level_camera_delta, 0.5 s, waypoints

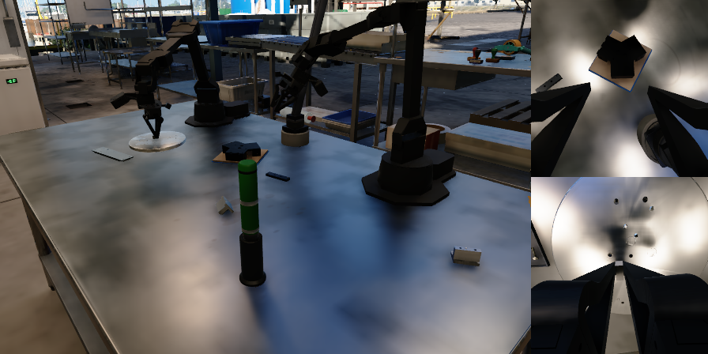R -358 353 1167, 0 100 2, 42 2 -91, 8. L 27 279 1194, -55 83 -8, -15 0 99, 66. Camera 438, -1 40 92, 100 3 0

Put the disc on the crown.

R668490494500437500492 L500500500500500500500
